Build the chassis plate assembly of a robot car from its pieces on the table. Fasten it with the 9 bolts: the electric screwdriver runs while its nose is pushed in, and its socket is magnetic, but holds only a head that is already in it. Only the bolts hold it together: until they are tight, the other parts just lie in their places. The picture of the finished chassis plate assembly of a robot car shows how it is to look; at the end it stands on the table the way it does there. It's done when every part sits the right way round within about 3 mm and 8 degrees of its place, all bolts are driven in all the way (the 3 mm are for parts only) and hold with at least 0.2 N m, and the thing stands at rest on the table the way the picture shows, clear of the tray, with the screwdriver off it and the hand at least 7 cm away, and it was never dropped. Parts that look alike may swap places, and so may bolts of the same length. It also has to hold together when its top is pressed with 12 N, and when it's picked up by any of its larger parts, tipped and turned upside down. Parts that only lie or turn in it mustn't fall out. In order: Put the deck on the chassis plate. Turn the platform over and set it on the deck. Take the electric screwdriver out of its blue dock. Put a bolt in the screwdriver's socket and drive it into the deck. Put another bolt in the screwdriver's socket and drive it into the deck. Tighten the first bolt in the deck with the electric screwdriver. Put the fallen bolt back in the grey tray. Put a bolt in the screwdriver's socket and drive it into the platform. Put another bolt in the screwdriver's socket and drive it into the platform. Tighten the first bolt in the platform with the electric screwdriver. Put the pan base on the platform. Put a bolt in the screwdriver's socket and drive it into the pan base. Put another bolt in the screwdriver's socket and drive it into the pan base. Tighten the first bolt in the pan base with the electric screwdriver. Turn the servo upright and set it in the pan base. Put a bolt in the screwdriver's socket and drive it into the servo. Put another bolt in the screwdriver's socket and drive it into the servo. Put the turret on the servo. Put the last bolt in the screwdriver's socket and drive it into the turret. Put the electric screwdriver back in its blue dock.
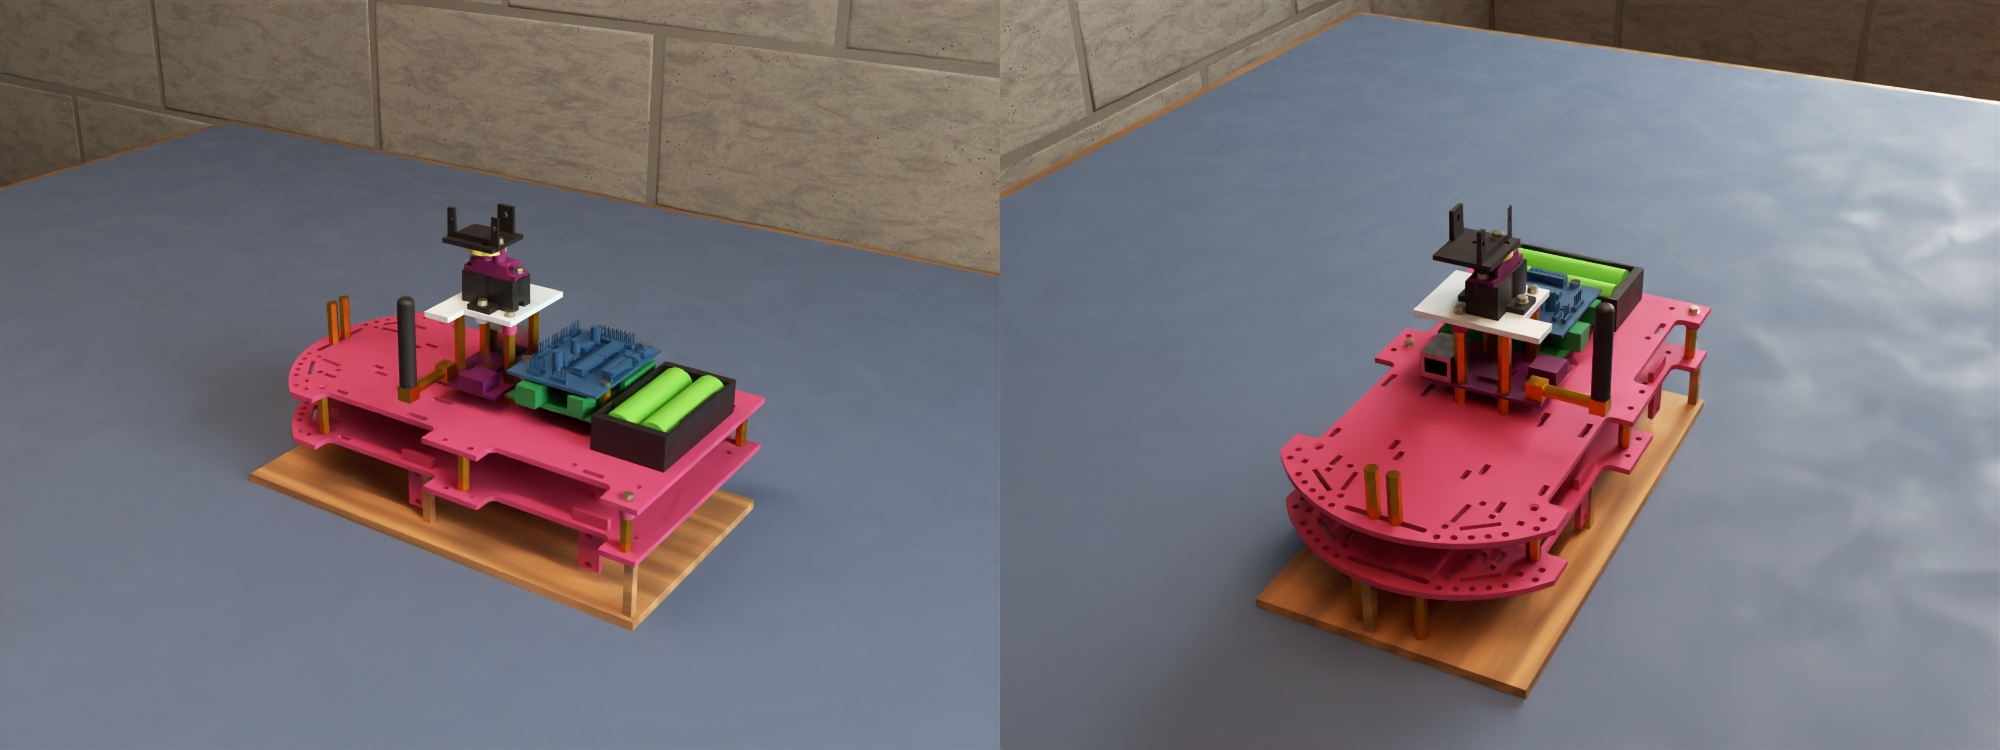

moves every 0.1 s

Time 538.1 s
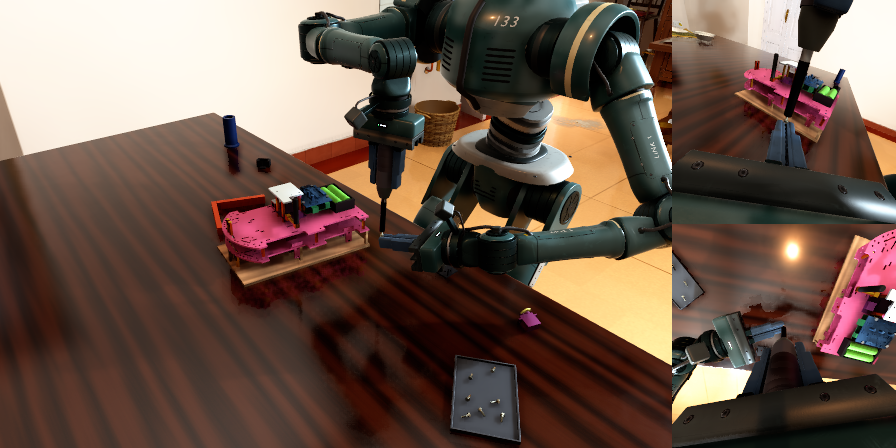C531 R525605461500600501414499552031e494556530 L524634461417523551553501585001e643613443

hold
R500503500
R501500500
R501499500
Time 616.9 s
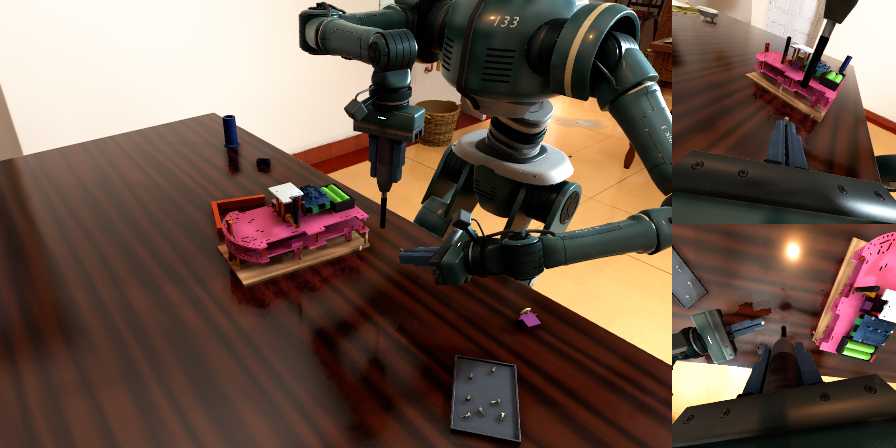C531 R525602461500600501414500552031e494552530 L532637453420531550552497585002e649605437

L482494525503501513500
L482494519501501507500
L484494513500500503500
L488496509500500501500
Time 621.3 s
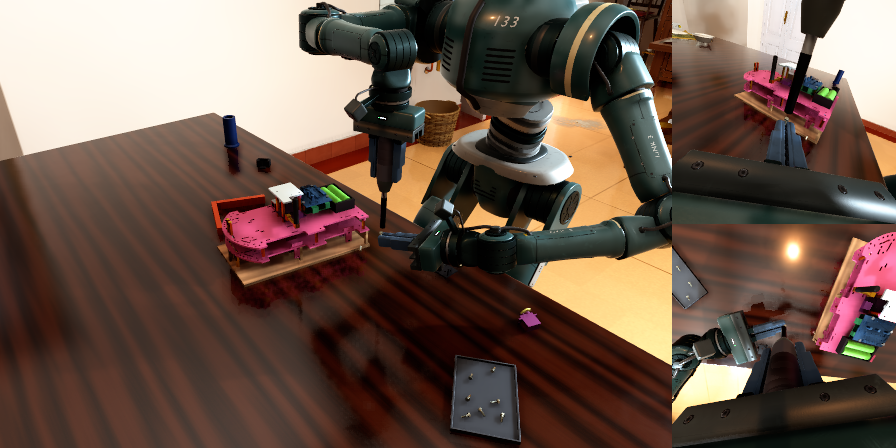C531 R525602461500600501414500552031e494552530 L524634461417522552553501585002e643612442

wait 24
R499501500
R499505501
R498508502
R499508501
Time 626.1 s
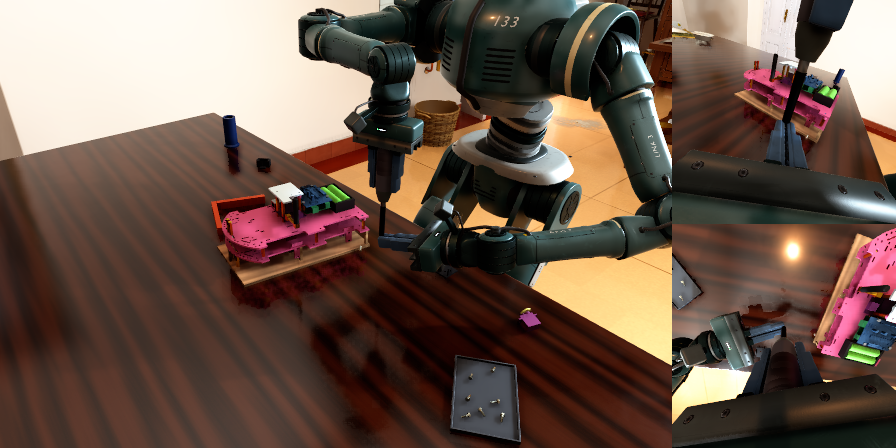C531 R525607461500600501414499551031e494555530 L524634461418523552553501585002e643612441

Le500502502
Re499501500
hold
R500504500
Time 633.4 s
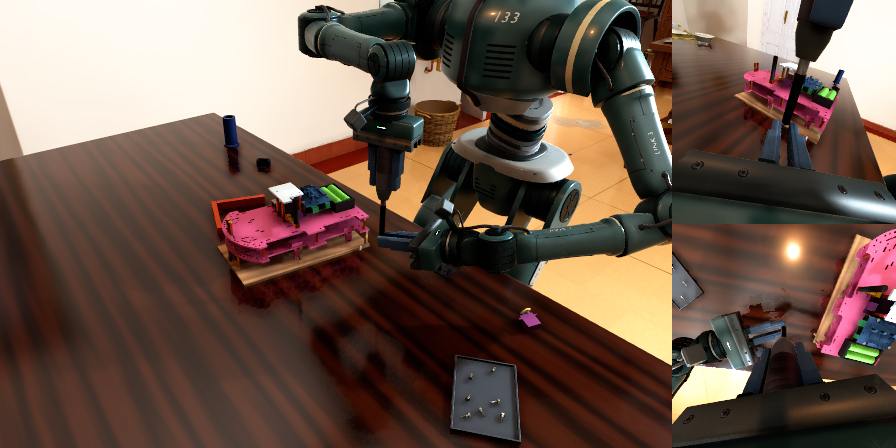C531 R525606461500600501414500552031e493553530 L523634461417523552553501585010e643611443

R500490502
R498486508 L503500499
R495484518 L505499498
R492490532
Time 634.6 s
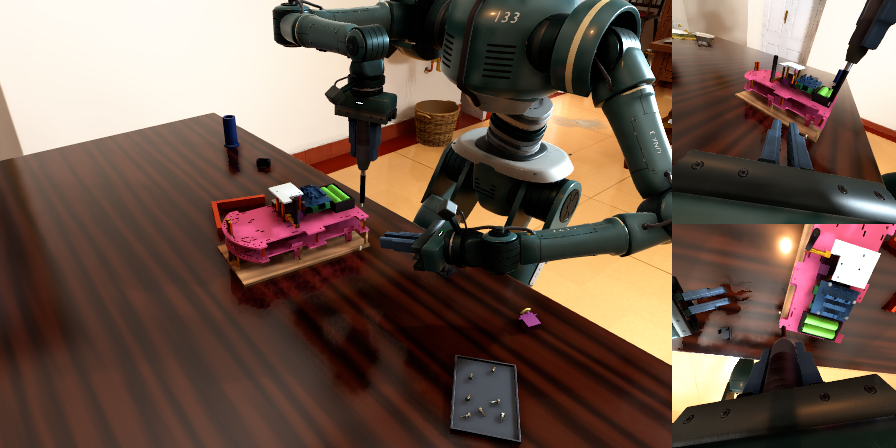C531 R517606493500600501414500552031e478554558 L525634460417523552553501585010e644611443

hold
hold
hold
hold
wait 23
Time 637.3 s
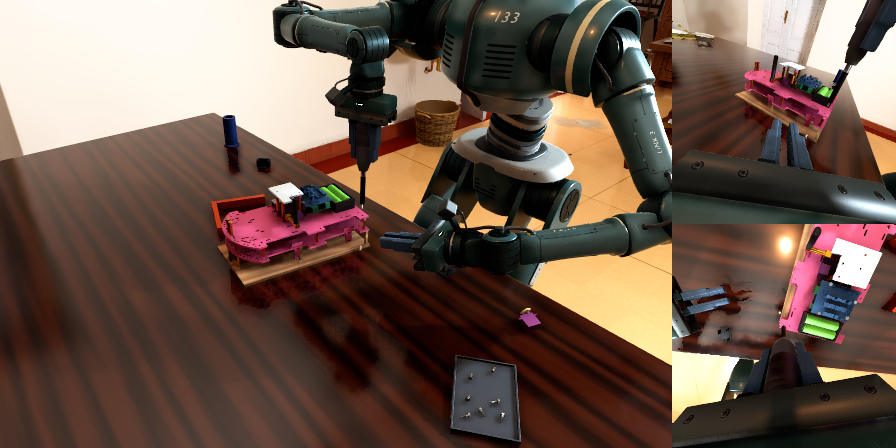C531 R517606493500600501414500552031e478554558 L525634460417523552553501585010e644611443

hold
hold
hold
hold
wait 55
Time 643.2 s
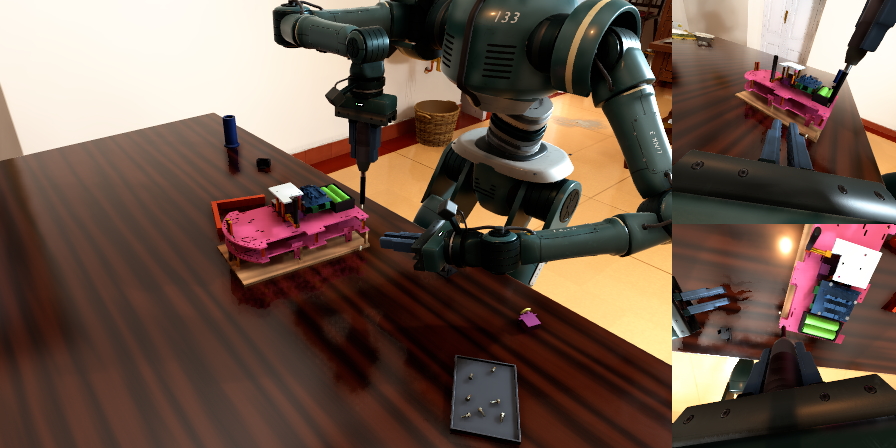C531 R517606493500600501414500552031e478554558 L525634460417523552553501585010e644611443

hold
hold
hold
hold
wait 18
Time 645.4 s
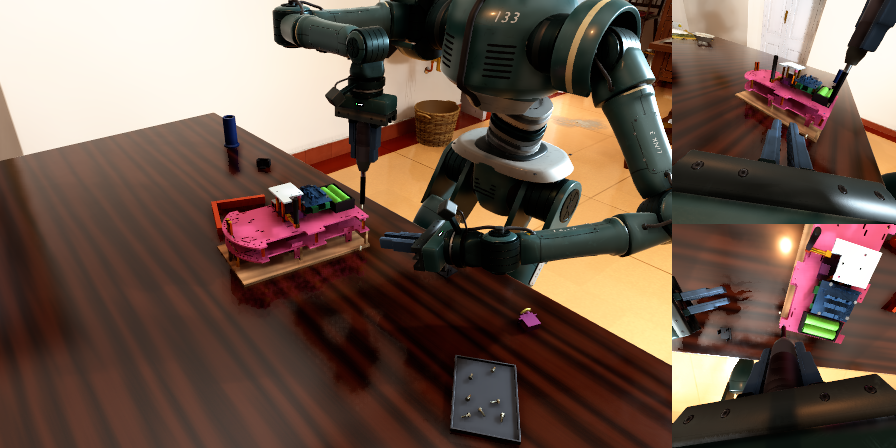C531 R517606493500600501414500552031e478554558 L525634460417523552553501585010e644611443

R501501500
R501503500
R501504501
R500504501
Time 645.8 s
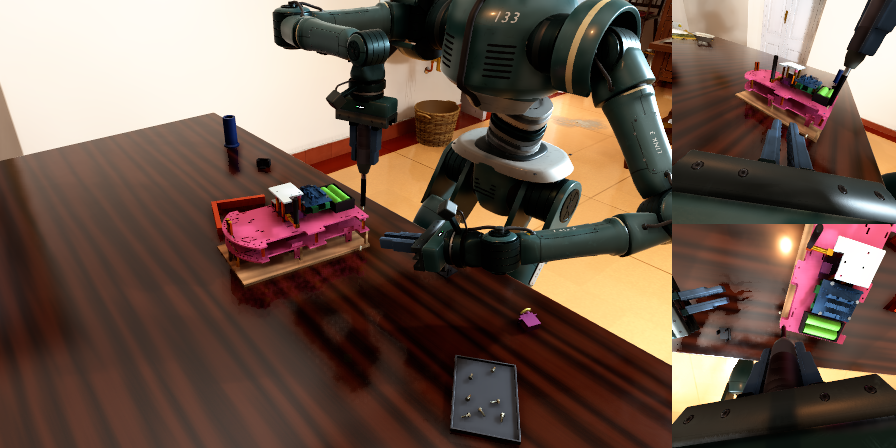C531 R517608493500600501414500552031e478555558 L525634460417523552553501585010e644611443

R500504500
R500505500
R500504500
R500502500
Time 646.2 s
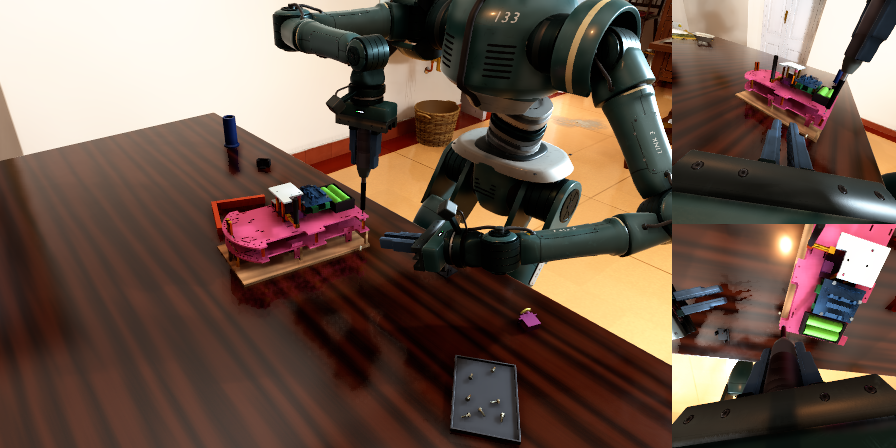C531 R517610493500600501414500552031e478556558 L525634460417523552553501585010e644611442

R500501500
R500501500
R500501500
R500501500
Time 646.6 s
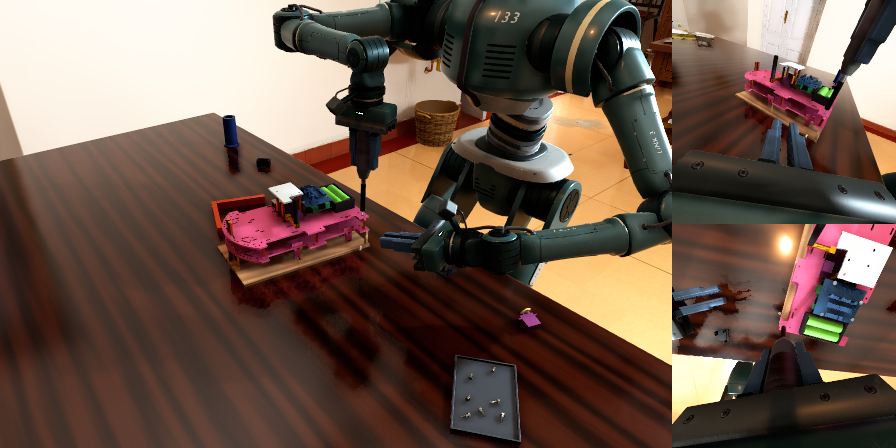C531 R517611493500600501414500552031e478557558 L525634460417523552553501585010e644611442

R500501500
R500501500
hold
R500501500
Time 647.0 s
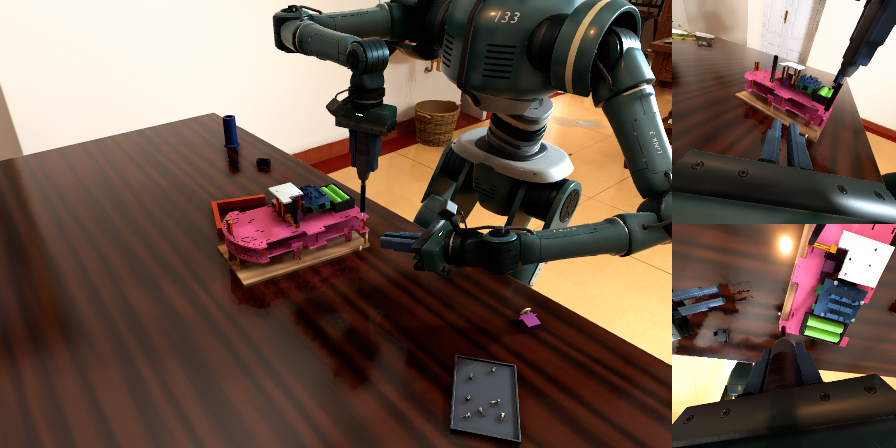C531 R517611493500600501414500552031e478557558 L525634460417523552553501585010e644611443

hold
R500501500
R500501500
R500501500
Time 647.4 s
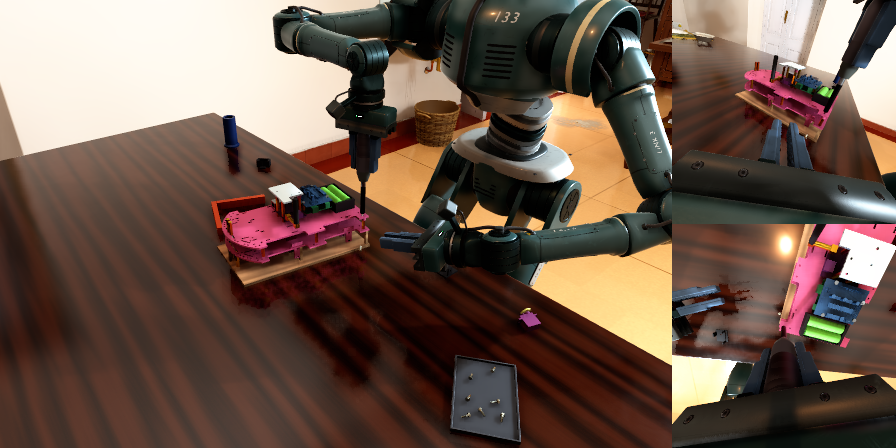C531 R517612493500600501414500552031e478557558 L525634460417523552553501585010e644611443

R500501500
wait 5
Re501519501
hold
hold
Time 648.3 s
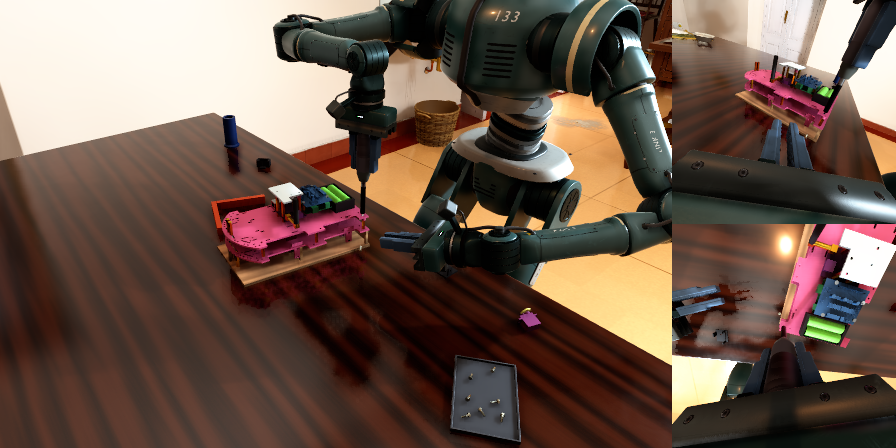C531 R517612493500600501414500552031e478562558 L525634460417523552553501585010e644611443

hold
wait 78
R501501500
hold
R501500500
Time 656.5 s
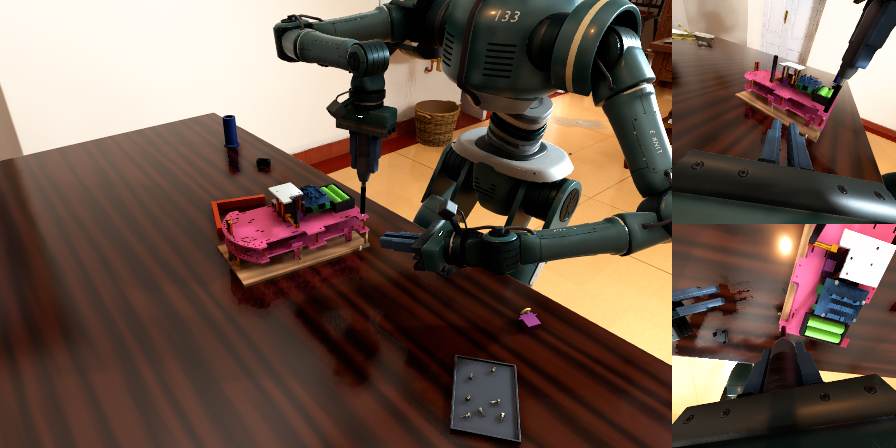C531 R517612493500600501414500552031e478562558 L525634460417523552553501585010e644611443

R502500500
hold
R502500500
hold
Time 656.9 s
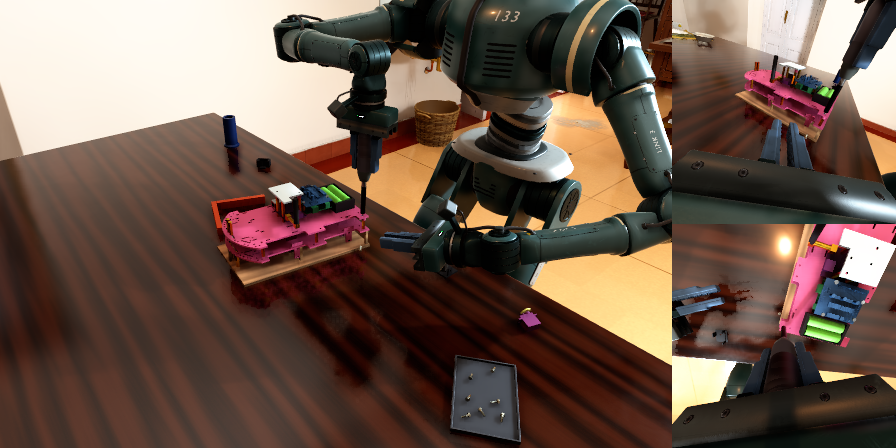C531 R518612493499600501414499552031e478562558 L525634460417523552553501585010e644611443

hold
hold
hold
hold
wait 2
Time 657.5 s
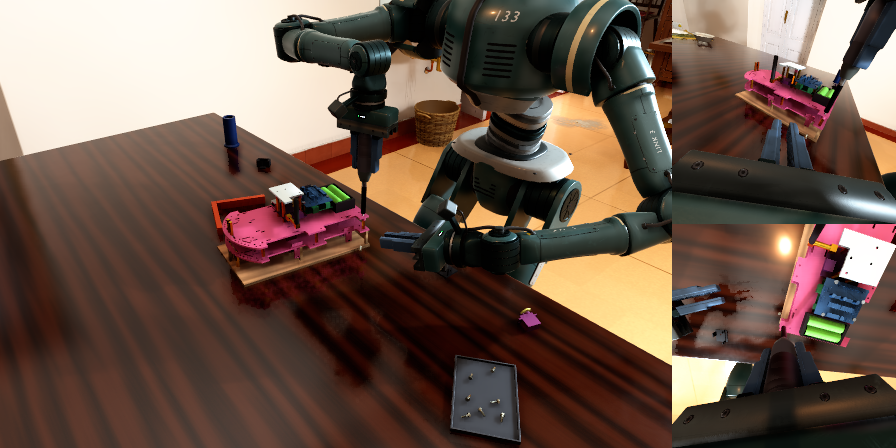C531 R518612493500600501414499552031e478562558 L525634460417523552553501585010e644611443

hold
Re500507501
hold
hold
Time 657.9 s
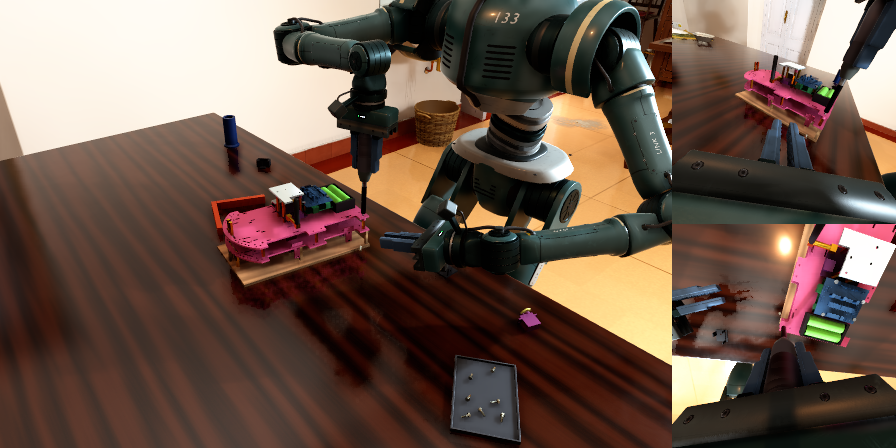C531 R518612493500600501414499552031e479564558 L525634460417523552553501585010e644611442

R501500500
hold
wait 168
R501500500
hold
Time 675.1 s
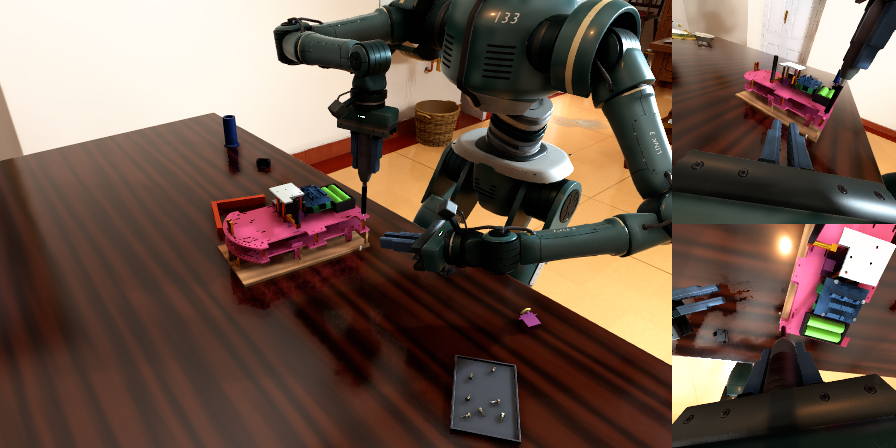C531 R518612493500600501414499552031e479564558 L525634460417523552553501585010e644611442

R502500499
hold
hold
hold
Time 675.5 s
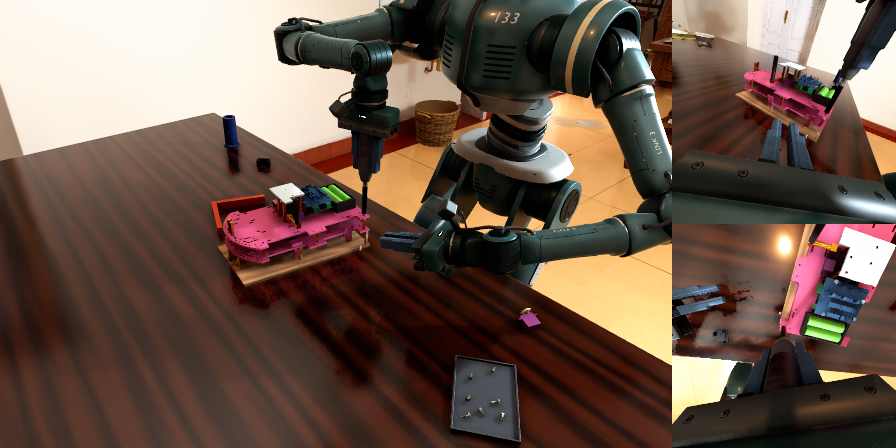C531 R518612493499600501414499552031e479563557 L525634460417523552553501585010e644611442

hold
hold
hold
hold
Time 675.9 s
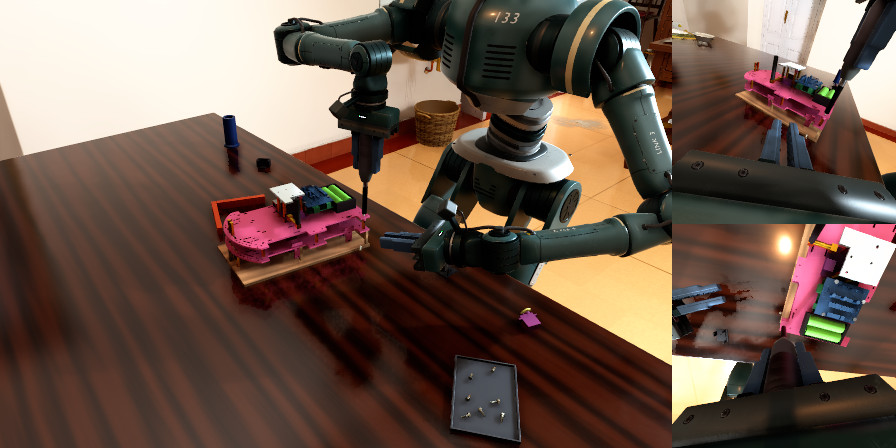C531 R518612493500600501414499552031e479564557 L525634460417523552553501585010e644611442

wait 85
R500500500
hold
R499501500
hold
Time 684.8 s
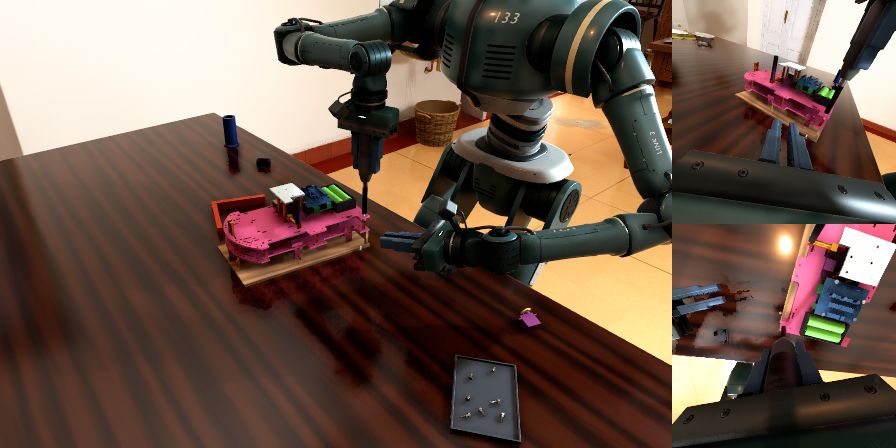C531 R518612493500600501414500552031e479564557 L525634460417523552553501585010e644611442

R500501500
hold
hold
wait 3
Re501508501
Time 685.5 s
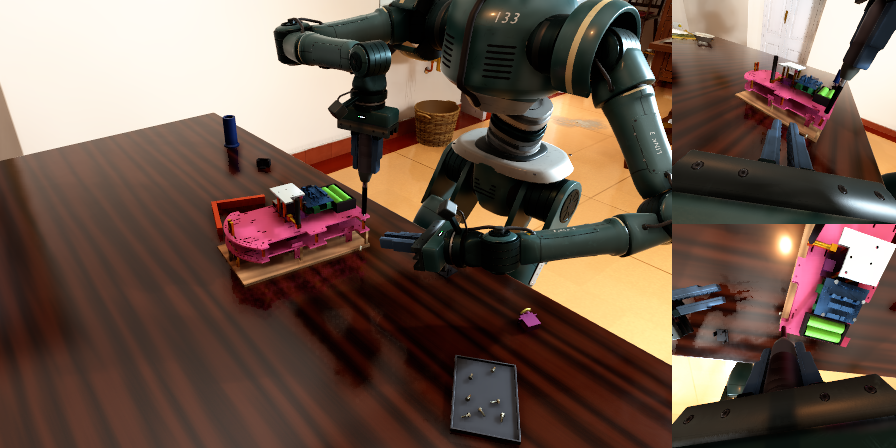C531 R518612493500600501414499552031e479564557 L525634460417523552553501585010e644611442

hold
hold
hold
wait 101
R500503500
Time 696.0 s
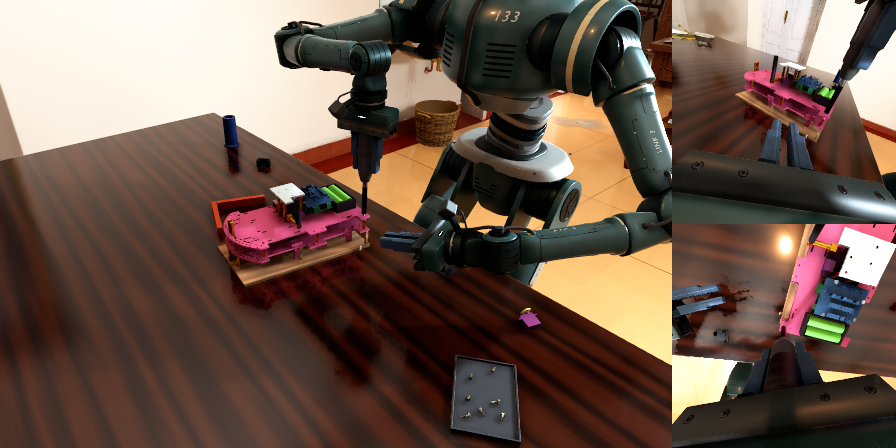C531 R518612493500600501414500552031e479566557 L525634460417523552553501585010e644611443

R500504500
R500505500
R500505500
hold
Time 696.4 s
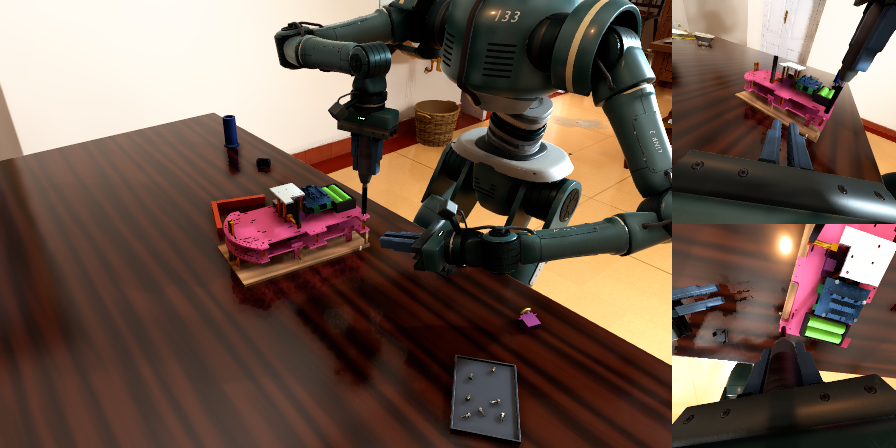C531 R518613493500600501414499552031e479566558 L525634460417523552553501585010e644611443

hold
hold
hold
hold
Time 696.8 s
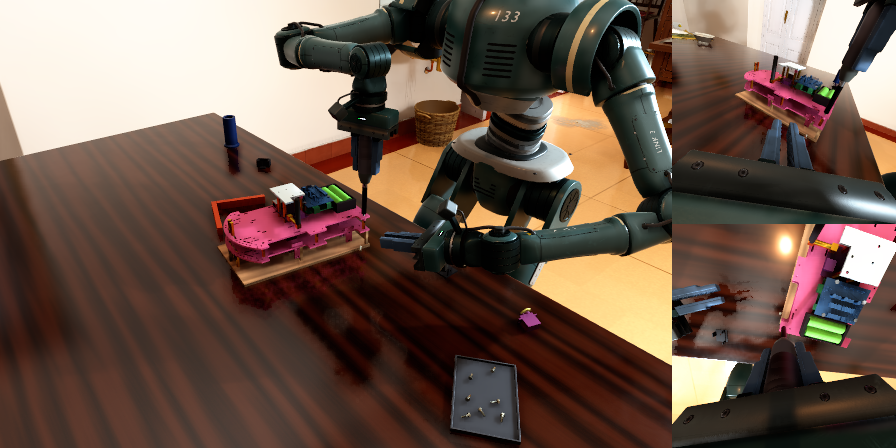C531 R518613493500600501414499552031e479566558 L525634460417523552553501585010e644611443

hold
hold
hold
hold
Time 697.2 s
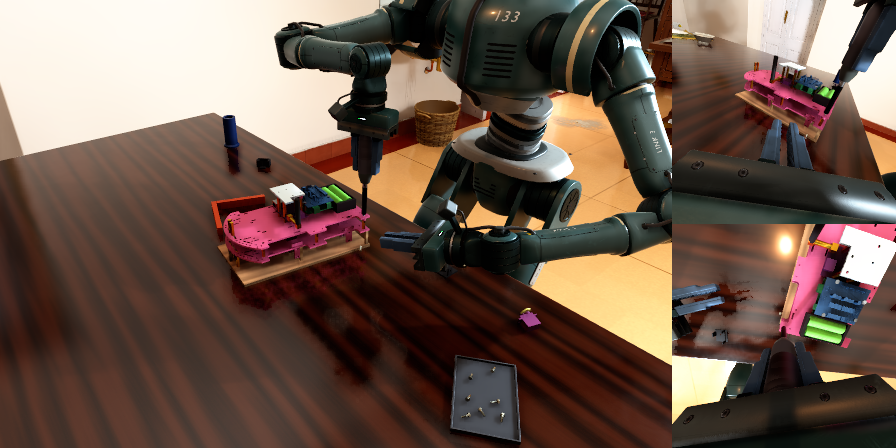C531 R518613493500600501414500552031e479566558 L525634460417523552553501585010e644611443

hold
hold
hold
hold
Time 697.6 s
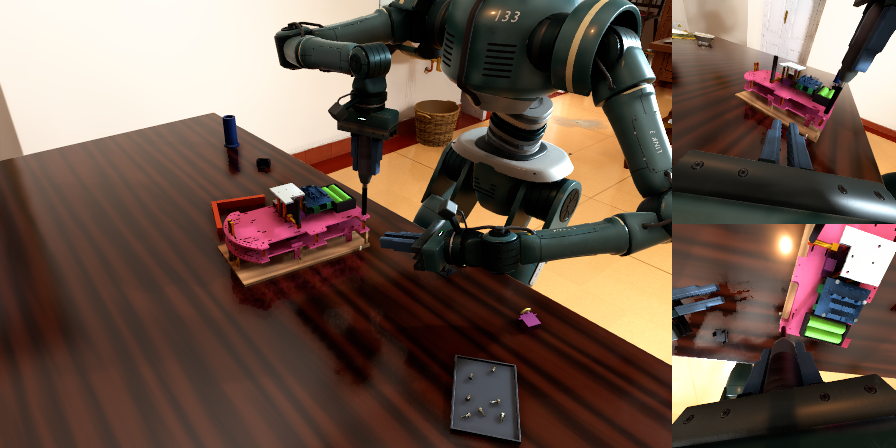C531 R518613493500600501414500552031e479566558 L525634460417523552553501585010e644611443

hold
hold
hold
hold
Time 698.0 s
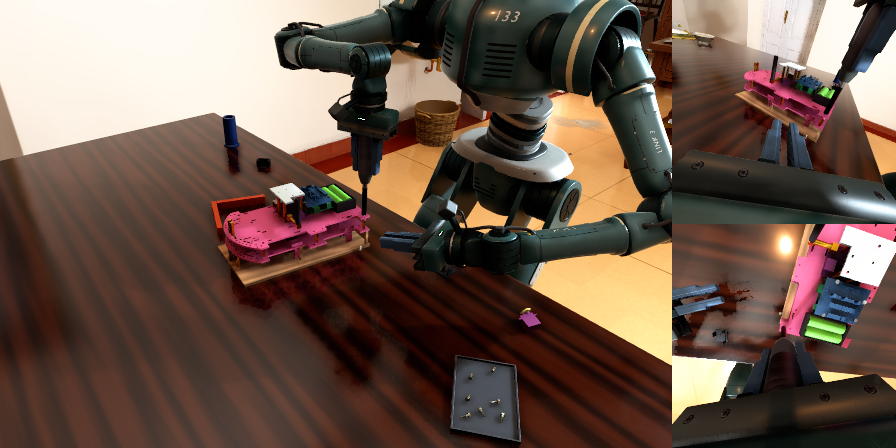C531 R518613493500600501414500552031e479566558 L525634460417523552553501585010e644611443

hold
hold
hold
hold
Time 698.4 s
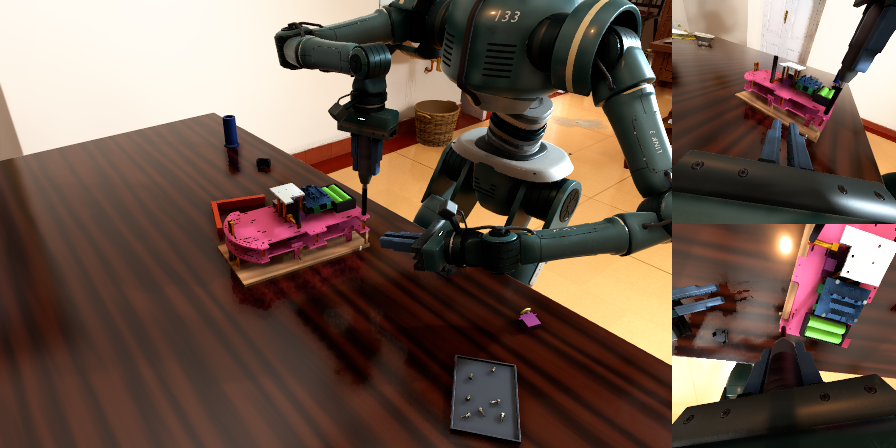C531 R518613493500600501414500552031e479566558 L525634460417523552553501585010e644611443

hold
hold
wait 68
R500501500 L501501497499500500503
R500495500 L504503489496501497503
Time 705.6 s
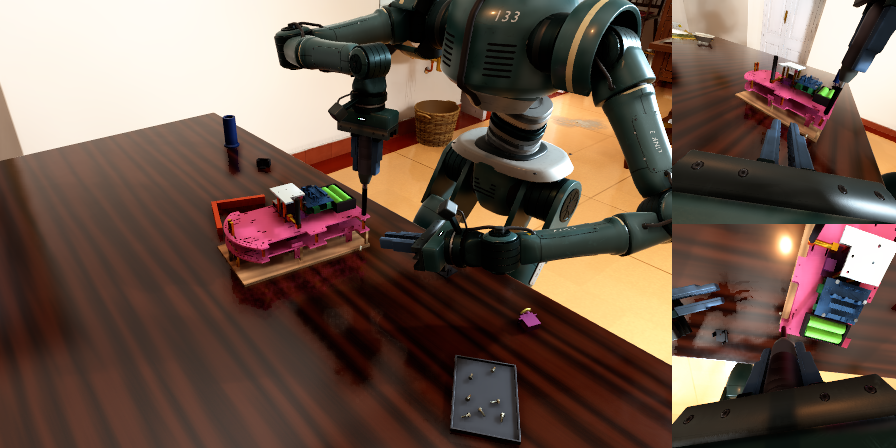C531 R518613493500600501414500552031e479566558 L525634460417523551553501585013e644611443

R500488500 L507505479491501493496
R501479499 L512508466486502489500
R502474492 L516510457482504487500
R505479475 L519511449479505485500
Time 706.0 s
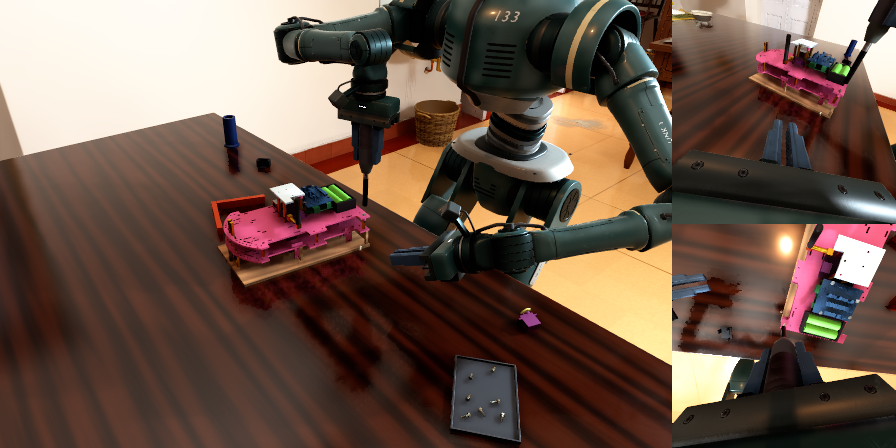C531 R518606492500600501414500552031e479562556 L530637447424544548557510582008e645601434

R508485459 L520512447479506483500
R511490452 L520512445479506482500
R511492452 L520511445479507482500
R509494459 L521510446480508482500
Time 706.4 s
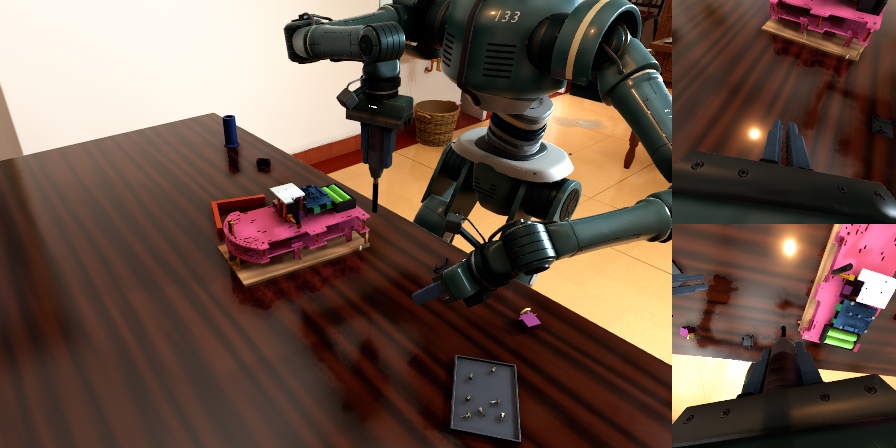C531 R523601473501600502414500552031e487558539 L538642423443574535568518571008e641591426

R507495467 L521510446481509481500
R505497477 L521510446482510481500
R503499486 L521509446482510481500
R501499494 L522508447483510480500
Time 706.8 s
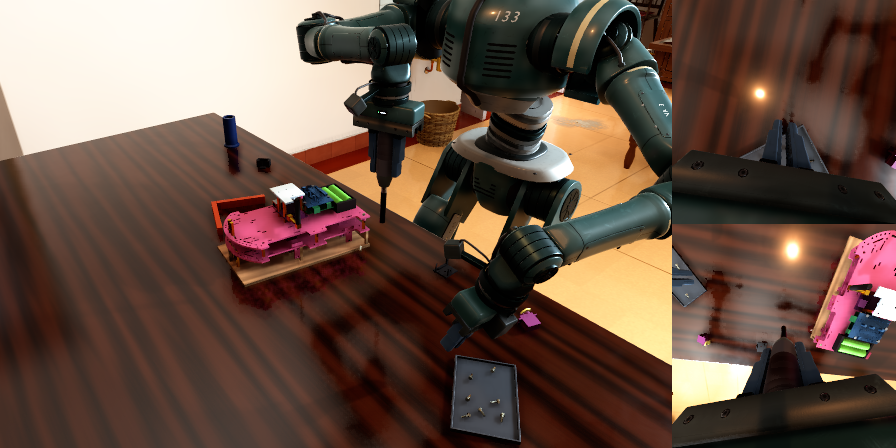C531 R525600462500600501414500552031e494557530 L548646399471594518582514556008e631586422

R500499498 L520507451485510481500
L517506458488509484500
L513505467491507487500
L508503478494505491500
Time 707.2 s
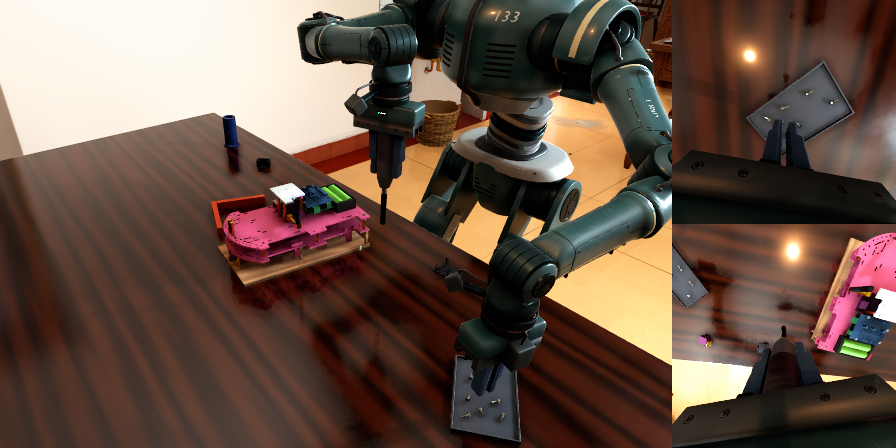C531 R525600462500600501414500552031e494556530 L556648381496600503590502544008e620583420

L503502487496503495500
L501501494498502497500
L500501499499501499500
hold
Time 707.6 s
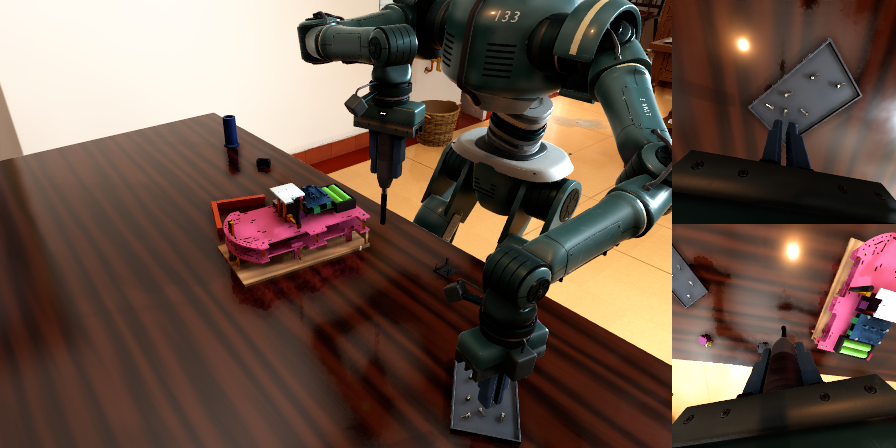C531 R525600462500600501414500552031e494557530 L556648377502600500591499540008e617582420

hold
hold
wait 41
L501503500
L501510500
